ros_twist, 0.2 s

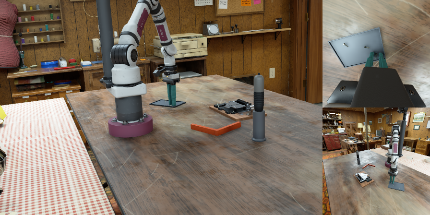R 267 265 17, 0 -1 -100, 27 -96 1, 15. Camera -315 -1402 450, 29 92 -25, 95 -32 -7

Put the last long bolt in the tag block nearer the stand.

twist: {linear: {x: 0.000, y: 0.000, z: 0.000}, angular: {x: 0.00, y: 0.00, z: 0.00}}
gripper: {position: 0.010}
